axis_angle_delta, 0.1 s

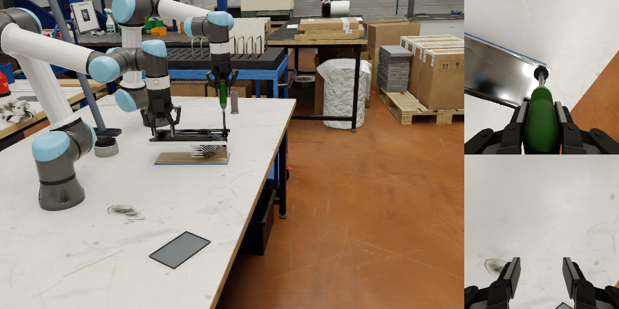R 393 -268 215, 0 0 -100, 97 26 0, 50. L 515 65 269, 1 -1 -100, 87 50 0, 30. Camera 982 -1584 703, -24 89 -38, 97 24 -4

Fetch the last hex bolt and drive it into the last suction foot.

right position: 0.0 0.0 0.0
left position: 0.0 0.0 -0.1; gripper: 0.0
